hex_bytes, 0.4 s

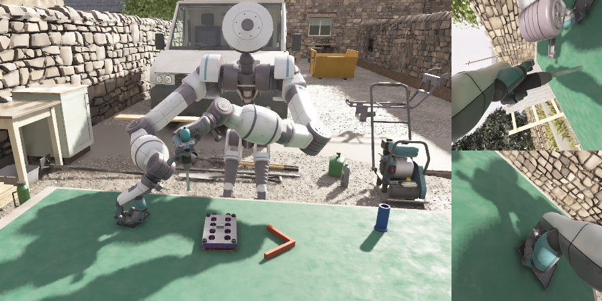R -356 687 1139, -3 100 0, -99 -3 -13, 0, tips 24 49 133, 28 66 135, 8 54 92. L -125 383 1039, 7 38 -92, 100 0 8, 0, tips 83 -119 98, 31 -43 96, 8 -40 77. Base. Camera 689, 0 33 95, 100 0 0

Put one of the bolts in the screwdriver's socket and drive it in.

7F6804802800800800FFF8008008008008008008018057CB800800800800800800FFF800800800800800800800800800800800800
